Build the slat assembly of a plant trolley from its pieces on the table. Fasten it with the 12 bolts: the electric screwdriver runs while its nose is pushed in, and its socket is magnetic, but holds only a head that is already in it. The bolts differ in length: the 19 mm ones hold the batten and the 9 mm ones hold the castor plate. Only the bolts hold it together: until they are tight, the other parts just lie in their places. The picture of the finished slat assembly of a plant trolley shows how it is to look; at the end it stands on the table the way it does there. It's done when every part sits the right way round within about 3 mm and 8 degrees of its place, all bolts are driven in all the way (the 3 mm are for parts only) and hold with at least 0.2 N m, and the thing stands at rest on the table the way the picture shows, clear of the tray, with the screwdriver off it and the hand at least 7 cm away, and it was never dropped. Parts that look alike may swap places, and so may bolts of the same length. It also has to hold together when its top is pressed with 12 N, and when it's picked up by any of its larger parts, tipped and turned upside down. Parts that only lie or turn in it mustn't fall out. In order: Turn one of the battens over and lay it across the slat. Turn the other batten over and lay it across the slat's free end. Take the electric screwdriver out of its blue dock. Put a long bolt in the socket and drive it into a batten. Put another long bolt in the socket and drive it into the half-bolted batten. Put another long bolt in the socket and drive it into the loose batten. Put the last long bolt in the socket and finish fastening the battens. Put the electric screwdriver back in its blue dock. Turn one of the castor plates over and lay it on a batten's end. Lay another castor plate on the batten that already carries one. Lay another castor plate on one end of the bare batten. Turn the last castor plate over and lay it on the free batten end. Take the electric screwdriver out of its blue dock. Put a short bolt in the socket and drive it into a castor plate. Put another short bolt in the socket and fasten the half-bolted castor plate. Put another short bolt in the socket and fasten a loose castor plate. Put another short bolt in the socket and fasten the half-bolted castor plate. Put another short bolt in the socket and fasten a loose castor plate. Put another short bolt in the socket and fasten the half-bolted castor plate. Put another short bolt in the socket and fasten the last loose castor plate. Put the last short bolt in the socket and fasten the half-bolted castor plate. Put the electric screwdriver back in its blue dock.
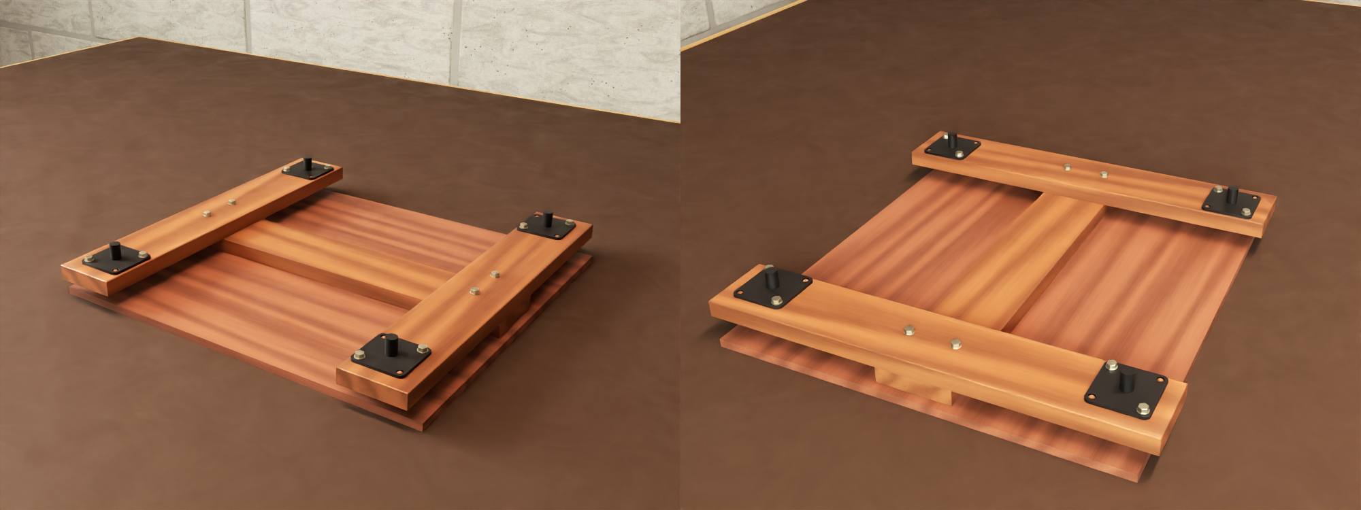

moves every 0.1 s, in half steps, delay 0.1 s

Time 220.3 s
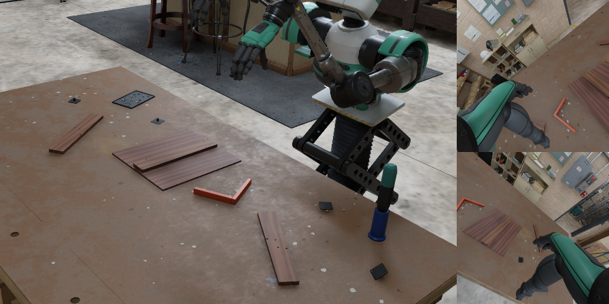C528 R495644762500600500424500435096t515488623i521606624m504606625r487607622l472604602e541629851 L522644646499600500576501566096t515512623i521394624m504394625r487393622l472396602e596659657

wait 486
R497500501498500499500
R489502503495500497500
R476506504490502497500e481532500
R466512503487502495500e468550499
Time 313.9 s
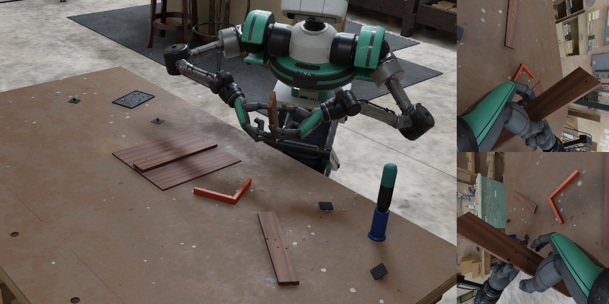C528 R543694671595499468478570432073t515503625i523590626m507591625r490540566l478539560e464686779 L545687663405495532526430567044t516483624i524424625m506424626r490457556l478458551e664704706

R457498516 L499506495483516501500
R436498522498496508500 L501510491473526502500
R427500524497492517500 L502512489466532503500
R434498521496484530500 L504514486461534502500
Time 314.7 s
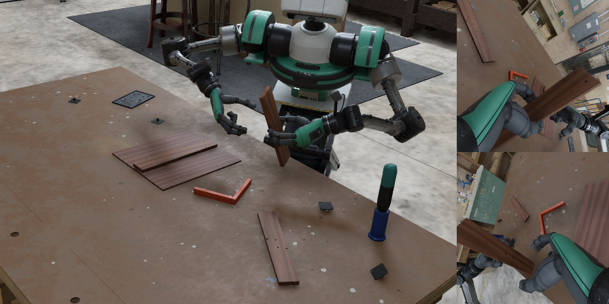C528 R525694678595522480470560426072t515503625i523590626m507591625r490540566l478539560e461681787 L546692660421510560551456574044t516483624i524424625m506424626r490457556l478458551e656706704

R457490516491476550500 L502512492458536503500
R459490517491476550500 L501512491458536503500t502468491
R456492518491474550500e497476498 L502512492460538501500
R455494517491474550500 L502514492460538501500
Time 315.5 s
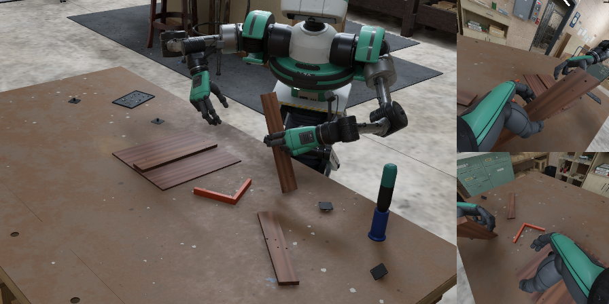C528 R503694685555583502471522407072t515503625i523590626m507591625r490540566l478539560e460673786 L549701657461554575589500546044t516483624i523424625m506424625r490457556l478458551e638697696

R463496522491474550500 L503514495458538503500
R463496520490476548500 L502514497460536504500
R464498518491476546500 L502512497461536502500
R470500515493480538500 L503512495460538501500
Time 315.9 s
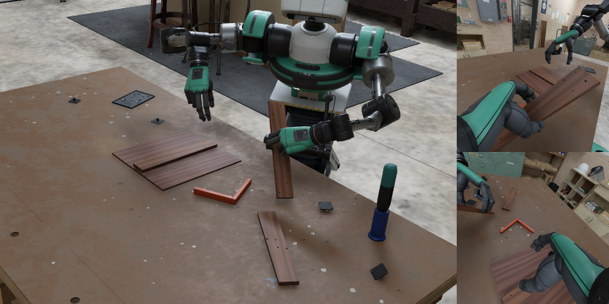C528 R494694689521598503483506402072t515503625i523590626m507591625r490540566l478539560e460671789 L550705655479574564597511519044t516483624i523424625m506424625r490457556l478458551e630691694

R478500510495486527500 L505514496458538503500
R490500505498492515500 L505516499458536503500t501468491
R496500502499498506500 L507516500458536503500
L507514500458538503500
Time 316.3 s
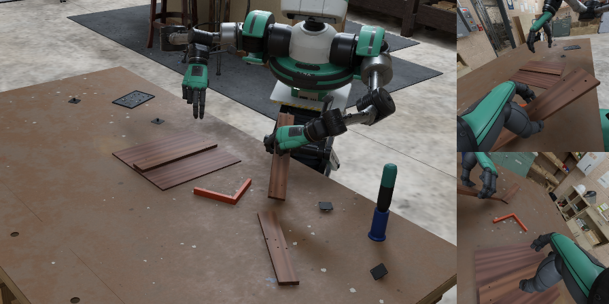C528 R488695691500600500494500400072t515503625i523590626m507591625r490540566l478539560e459671791 L551709654493590544598514489044t516483624i523424625m506424625r490457556l478458551e626686693

L504514500460538501500e507492497
L503516502461536502500t502468491
L503520502461536502500
L504534500470528503500
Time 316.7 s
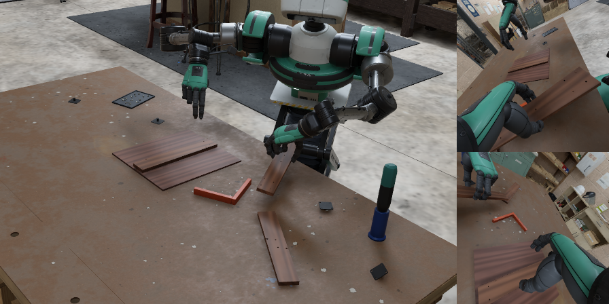C528 R488695691500600500493500400072t515503625i523590626m507591625r490540566l478539560e459671792 L553713653500599516591507459044t515483624i523424625m506424625r490457556l478458551e627685692

R502498501 L507550497480518502500
L505554496490508501500
L499544497
L498526499
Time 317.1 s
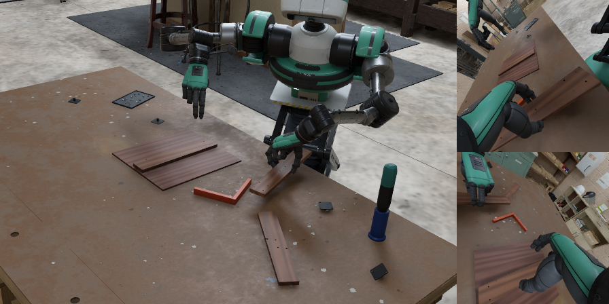C528 R488695691500600500493500400072t515503625i523590626m507591625r490540566l478539560e459671792 L554722652500600500584500445044t515483624i523424625m506424625r490457556l478458551e629689693

L500510500
hold
hold
hold
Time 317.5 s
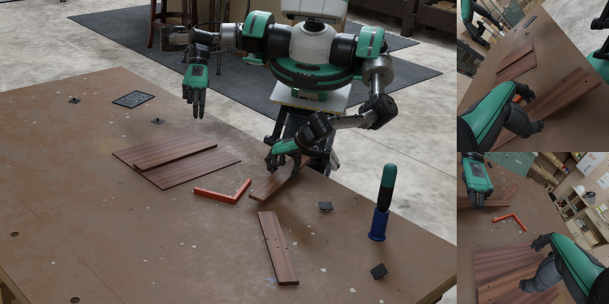C528 R488695691500600500493500400072t515503625i523590626m507591625r490540566l478539560e459671792 L553726652500600499584500445044t515483624i523424625m506424625r490457556l478458551e629691694

hold
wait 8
L499506502
L495524501496502502500
L493536503495502501500
